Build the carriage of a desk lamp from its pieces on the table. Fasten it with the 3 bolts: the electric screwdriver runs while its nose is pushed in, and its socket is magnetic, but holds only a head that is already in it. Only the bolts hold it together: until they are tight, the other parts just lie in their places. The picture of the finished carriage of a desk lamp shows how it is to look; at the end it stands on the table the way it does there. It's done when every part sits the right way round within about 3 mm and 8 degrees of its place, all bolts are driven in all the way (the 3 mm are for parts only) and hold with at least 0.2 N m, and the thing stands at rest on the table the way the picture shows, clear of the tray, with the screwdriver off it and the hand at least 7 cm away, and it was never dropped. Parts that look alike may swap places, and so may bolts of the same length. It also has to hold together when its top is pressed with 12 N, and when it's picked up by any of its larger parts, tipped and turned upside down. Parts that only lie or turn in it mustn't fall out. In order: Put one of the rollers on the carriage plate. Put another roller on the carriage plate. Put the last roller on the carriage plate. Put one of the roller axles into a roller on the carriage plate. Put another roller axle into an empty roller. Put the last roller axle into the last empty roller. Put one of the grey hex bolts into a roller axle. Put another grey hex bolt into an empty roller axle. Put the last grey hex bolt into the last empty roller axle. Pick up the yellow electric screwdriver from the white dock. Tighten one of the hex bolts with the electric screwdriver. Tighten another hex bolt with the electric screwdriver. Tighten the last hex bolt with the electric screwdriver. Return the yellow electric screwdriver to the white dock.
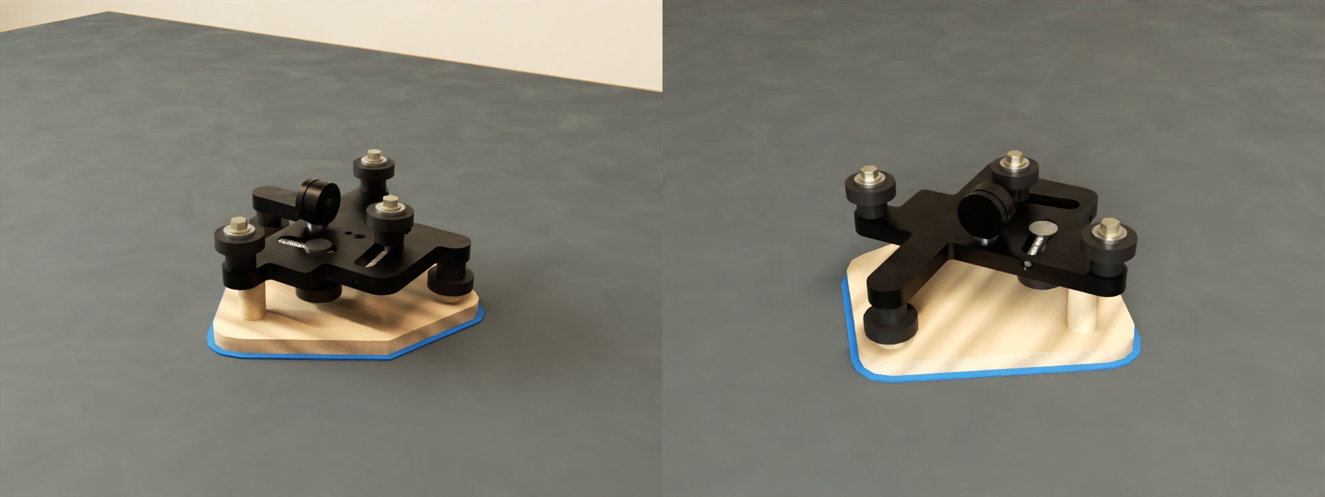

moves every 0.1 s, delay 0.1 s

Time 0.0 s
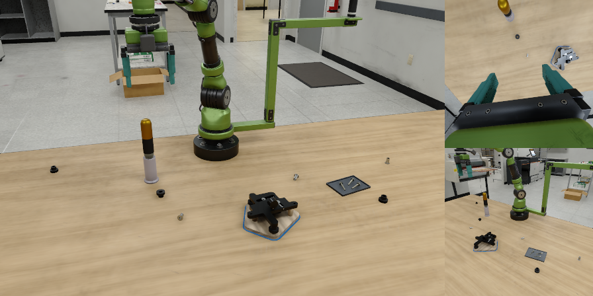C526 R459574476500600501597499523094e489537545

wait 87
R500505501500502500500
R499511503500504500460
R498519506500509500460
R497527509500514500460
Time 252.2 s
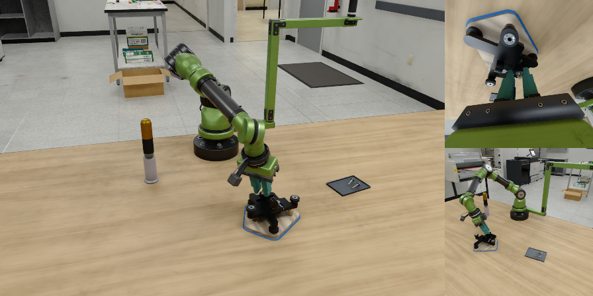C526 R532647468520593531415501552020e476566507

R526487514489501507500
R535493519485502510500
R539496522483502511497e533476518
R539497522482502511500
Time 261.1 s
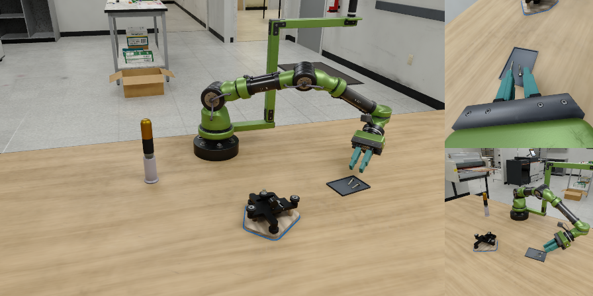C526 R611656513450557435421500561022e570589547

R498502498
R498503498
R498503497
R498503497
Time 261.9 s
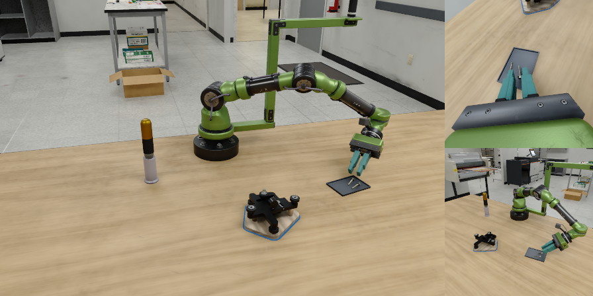C526 R609658511450557435421500561017e569589544

R497503497
R497503497
R498504497
R499505498
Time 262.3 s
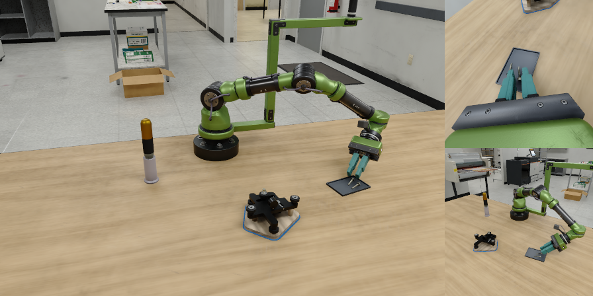C526 R608659509450557435421500561017e569589542

R499505499
R499505499
R499506500e500504495
R500505500
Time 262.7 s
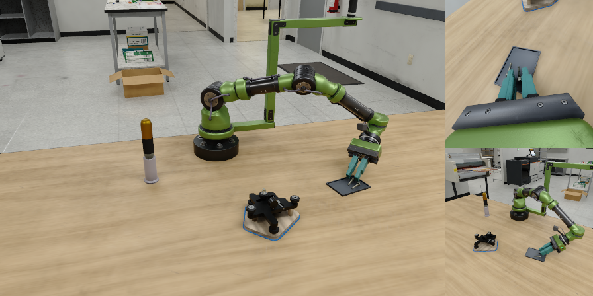C526 R608662509450557435421500561017e569590542

R500500500
hold
hold
hold
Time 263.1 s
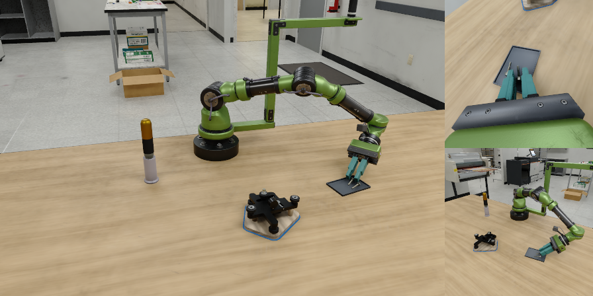C526 R608662509450557435421500561017e569591541

hold
hold
R500500500500500500483
hold
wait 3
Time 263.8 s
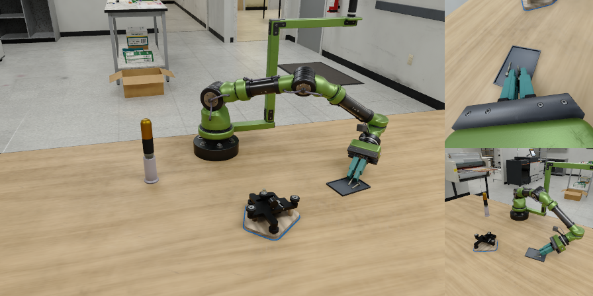C526 R608662509450557435421500561011e569591541

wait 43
R500497500
R500492500
R498484497501501499500
R494476492503503498500
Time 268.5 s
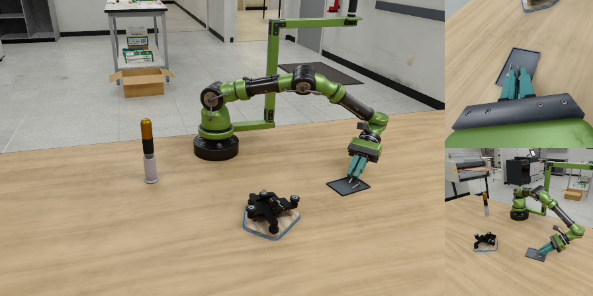C526 R608660509450557435421500561011e568590541

R489471484506506496500
R483468477508509493500
R480467473509511491500
R478468472510512491500
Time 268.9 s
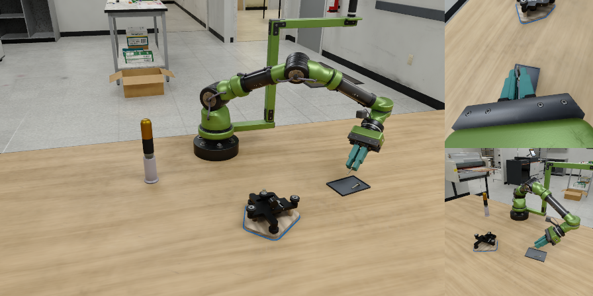C526 R602646500449568446428501569011e561579535

R476471472510512490500
R473474472510513488500
R470477471509513487500e458480475
R469480470509514486500
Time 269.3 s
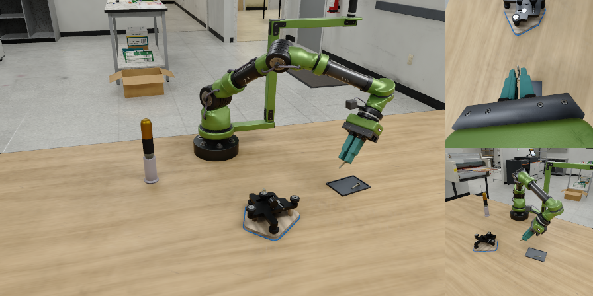C526 R590634488454583468442500582011e546567524

R467485470509514486500
R465490472508515485500
R463494473507515484500
R461496474507515483500e446492487
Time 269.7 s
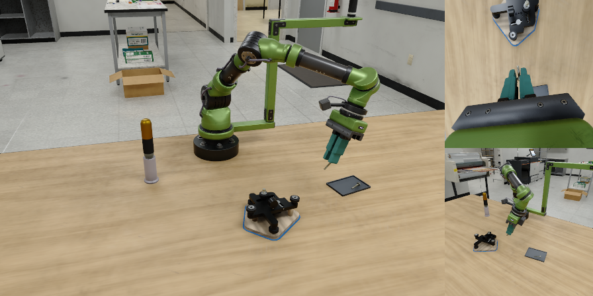C526 R575628475470595488462500593011e526560515

R459500475506515482500
R458504477504516482500
R457507479503516482500
R456509481503515482500
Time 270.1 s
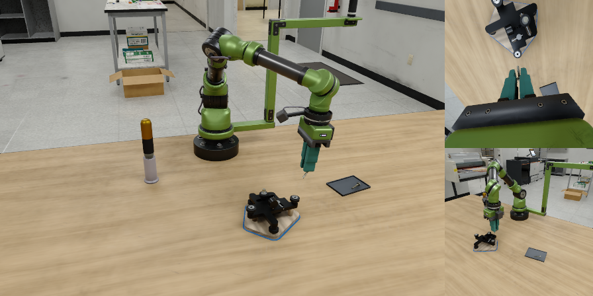C526 R557629464496600499485500599011e502557511

R455511484502515482500e443503507
R455513485500515482500
R456513486499515482500
R459512488498514483500
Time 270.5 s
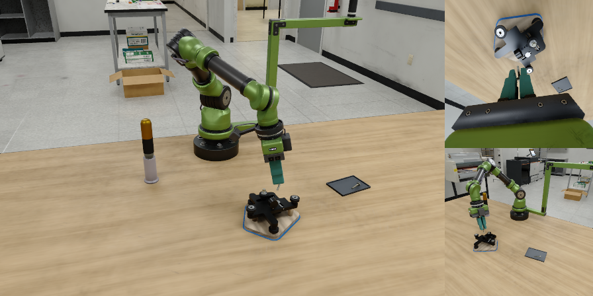C526 R540633458521598499505500600011e477558514

R465511491498512486500
R472509494498510488500e474504515
R480507495498507492500e487499513
R487505497498505495500
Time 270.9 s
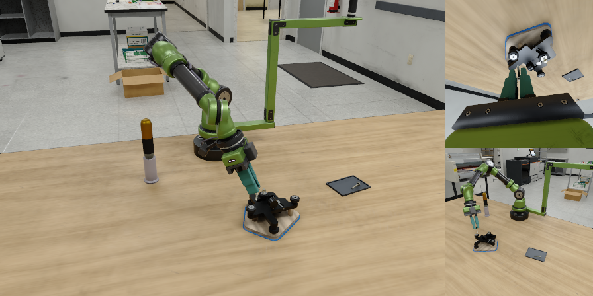C526 R523638454543590489525499597011e460561521

R494505499e498499504
R498506499
R500506499500500500500e505498498
R500505500
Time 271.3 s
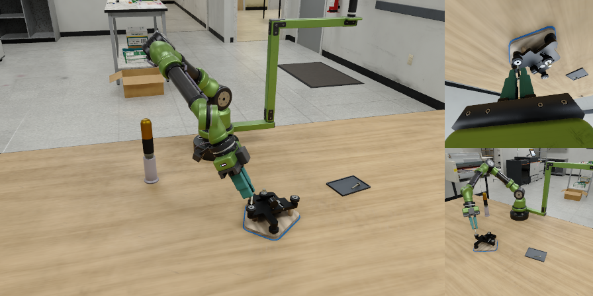C526 R521641453546588487528500596011e458561523

R500503500
hold
hold
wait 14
Re503498500
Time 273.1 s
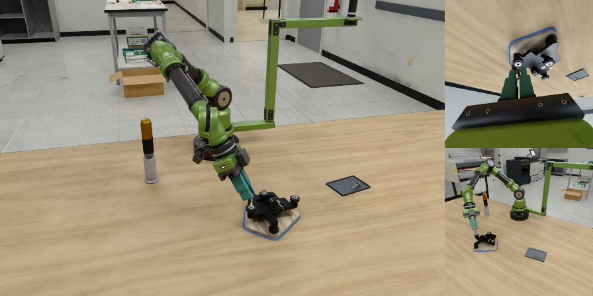C526 R521642453546588487528500596011e459560523

R499500501501500499500
R499501501502500498500e501500500
hold
hold
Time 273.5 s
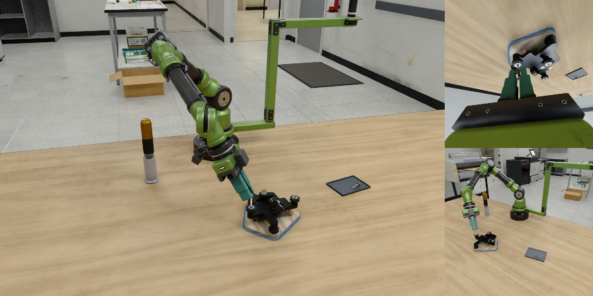C526 R521642453547587488528498596011e460560523

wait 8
R500501500e503498500
R500503500
R500504500e505497499
R500503500
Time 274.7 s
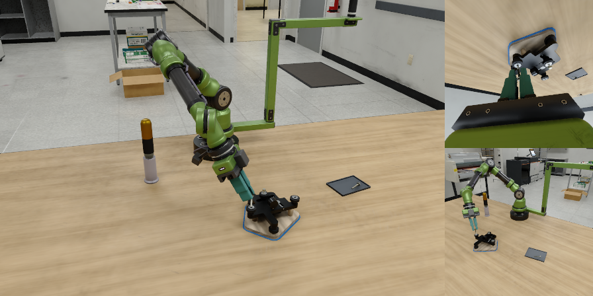C526 R521642453547587488528498596011e460560522

R500503500
R500504500e505497499
R501504500
R500504500
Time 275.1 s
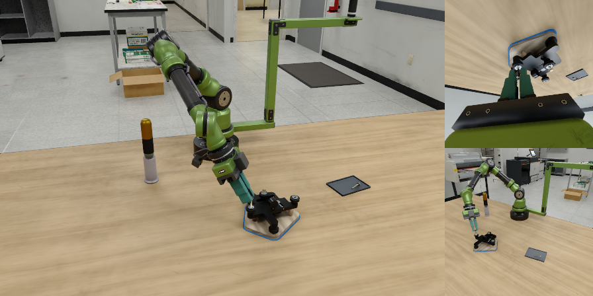C526 R521644453547587489528497596011e462559522

R500505501e504498499
R500505500
R500504500e505498499
R500504500
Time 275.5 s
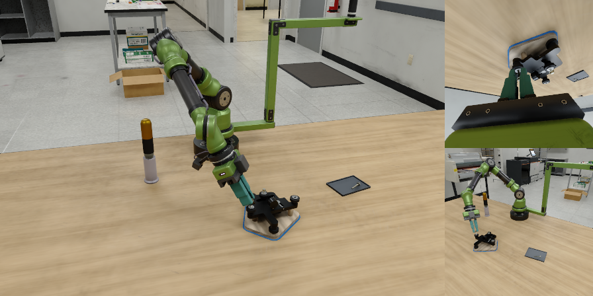C526 R521646453547587489528497596011e464558521

R500504500
R499505499
R499505499
hold
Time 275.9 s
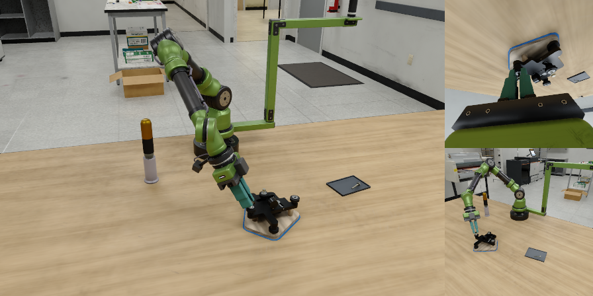C526 R521648453547587489528497596011e465559520

R500501500
hold
hold
hold
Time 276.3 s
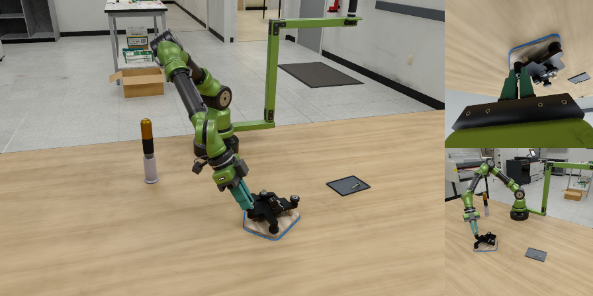C526 R521649453547587488528497596011e465559520

hold
hold
R500500500501500501500
hold
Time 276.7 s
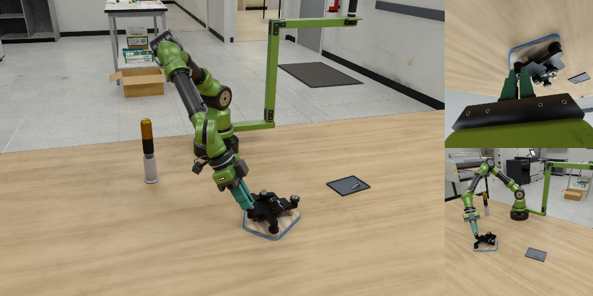C526 R521649453547587489528497596011e465559520

R500499500501500500500
hold
hold
hold
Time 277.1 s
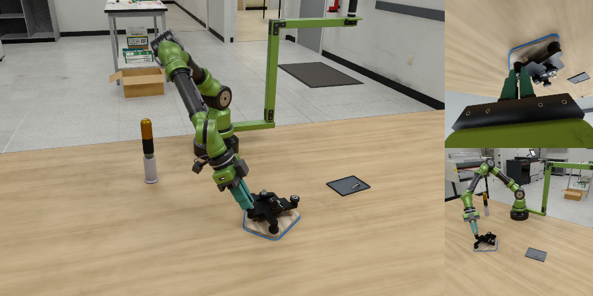C526 R521649453547588490528496596011e465559520

hold
hold
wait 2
R500501500
hold
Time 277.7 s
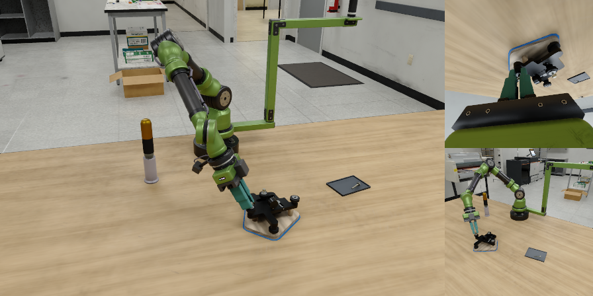C526 R521649453547588490528496596011e465559520

hold
R500500500500500500514
R500500500500500500509
hold
hold
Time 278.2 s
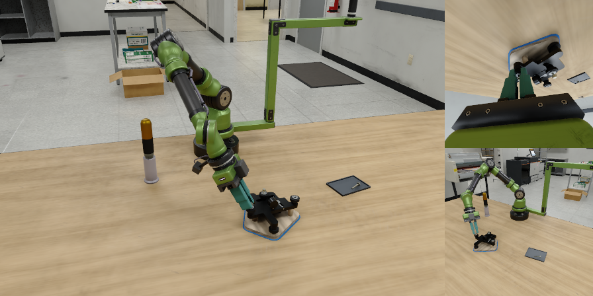C526 R521649453547588490528496596011e465559519

hold
hold
hold
hold
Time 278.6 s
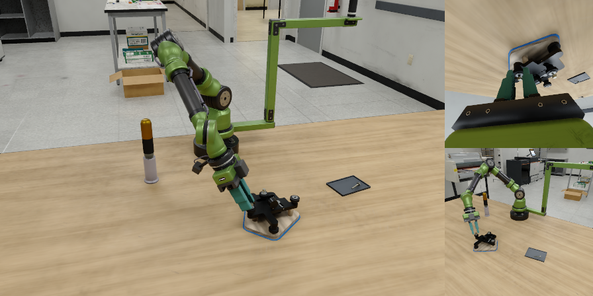C526 R521649453547588490528496596020e465559519

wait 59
R500499500
R501495500
R502490500500500501505
R509485501500498503500
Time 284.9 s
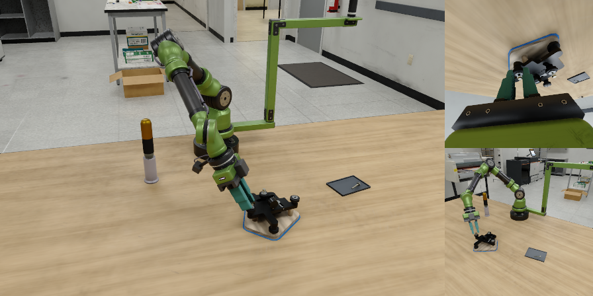C526 R521648453547588490528496596020e465559520

R519484502501495507500
R531489504501491511500
R541495507501489515500
R545497508501488517497
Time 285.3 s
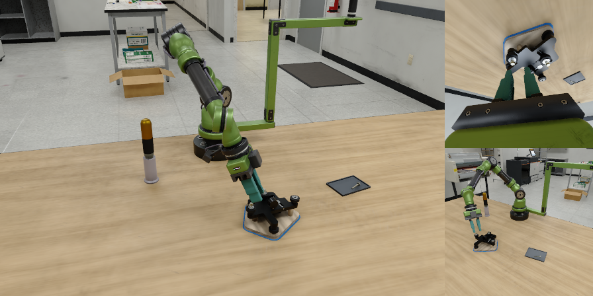C526 R529642454538592494521498598025e475554519

R545498509500488517500
R542498511499488516500
R540498514498488516500
R541498516498489516500
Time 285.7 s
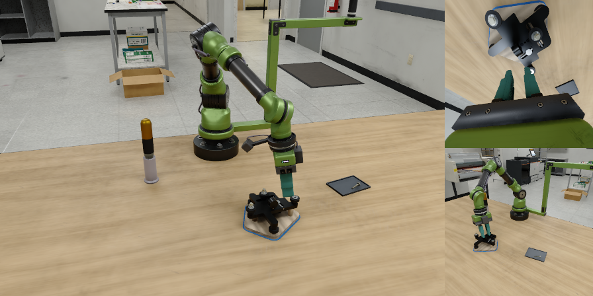C526 R549641458514599499503500600024e495554514

R542499517497489516500
R542501519496489515500
R541501521495489515500
R540502523495489515500
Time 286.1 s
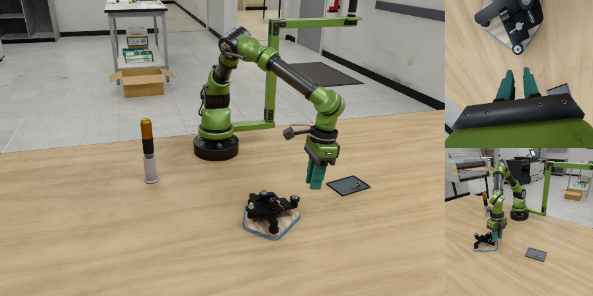C526 R567641466489599495485503599022e515557514

R540504525495490514500
R538506527494490514500
R536507527493489514500
R535508528492490513500e541521518
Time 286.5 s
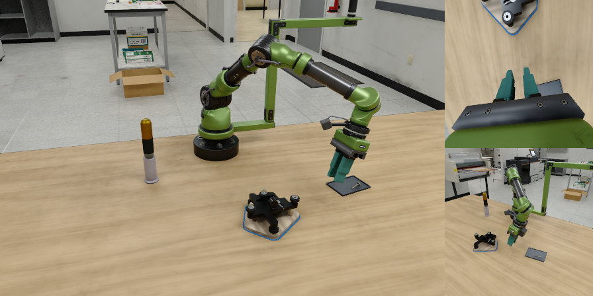C526 R584642477469594484468506595022e536563519

R533510530492490512500
R531513531492490512500
R530514531492491511500
R527514529492492510500
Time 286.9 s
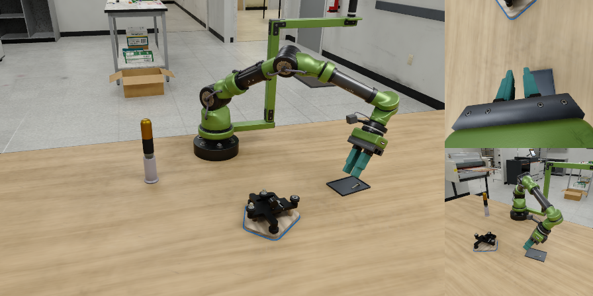C526 R599647490455583467452509587022e554573528

R523513526492492509500
R518512522493494507500
R514510517495495505500
R510507512497497504500
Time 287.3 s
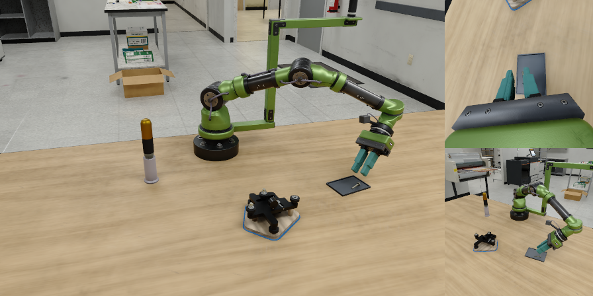C526 R610652501449571452441512580022e567585541

R506504507498498502500e505511505
hold
R500501500
hold
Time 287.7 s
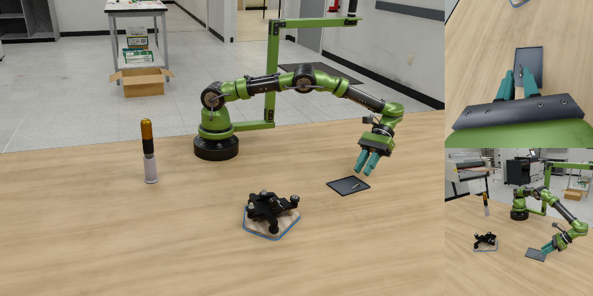C526 R613655505448568448438512578022e569590544

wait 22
R500500500500500500495
hold
R500501499
R499502499500500500505
R498503499
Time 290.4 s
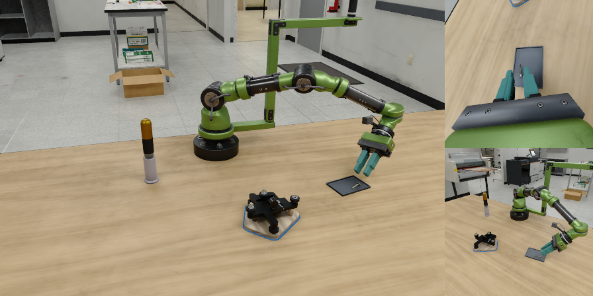C526 R613655505448568448438512578022e569590544

R498503499
R498504498
R498504497
R498504498
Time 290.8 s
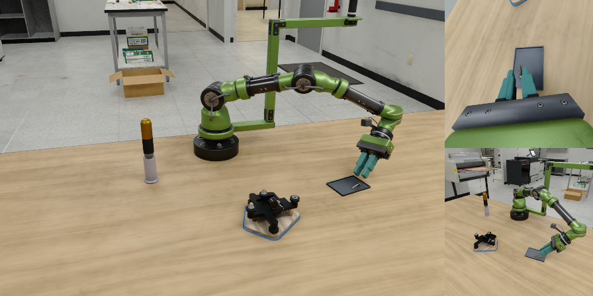C526 R611657504448568448438512578017e569590543

R498504498
R497505497
R497505497
R498504498
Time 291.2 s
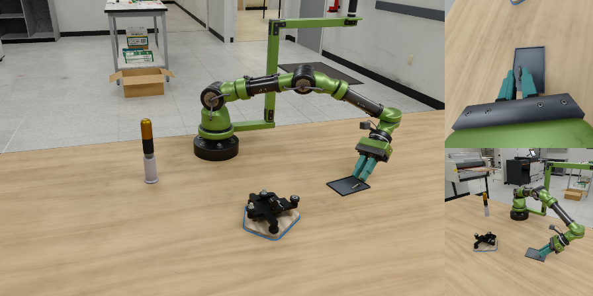C526 R611658503448568448438512578017e569590542

R498504498
R498504498
R499505498
R500505499
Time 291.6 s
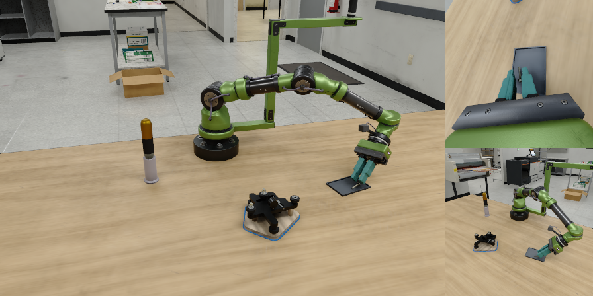C526 R610660502448568448438512578017e568590541

R500505500
R500505500
R500504500
R500504500
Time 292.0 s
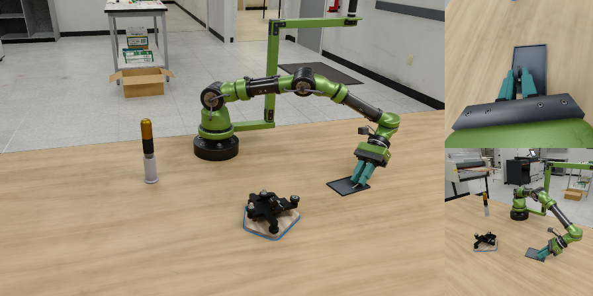C526 R610662502448568448438513578017e569591541

hold
R500500500
hold
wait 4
R500500500500500500483
